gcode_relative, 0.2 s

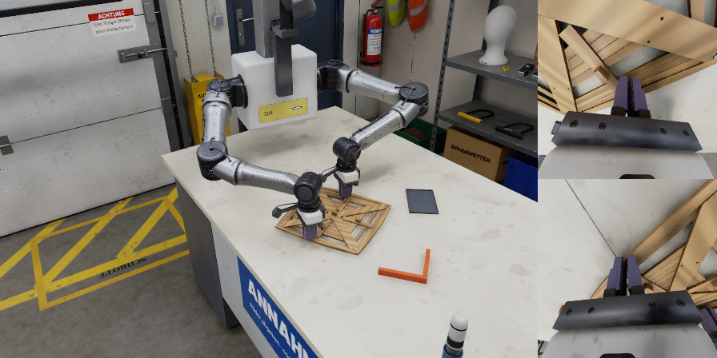R 616 -125 27, 0 0 -100, -100 6 0, 6. L 451 88 28, 0 0 -100, -100 6 0, 5. Base. Camera 1651 -568 896, -82 26 -51, 33 94 -6

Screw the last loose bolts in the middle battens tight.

T1 G91 G1 X0.0 Y0.0 Z0.0 A0.0 B0.0 C0.0 S4.4
T2 G91 G1 X0.0 Y0.0 Z0.0 A0.0 B0.0 C0.0 S6.0
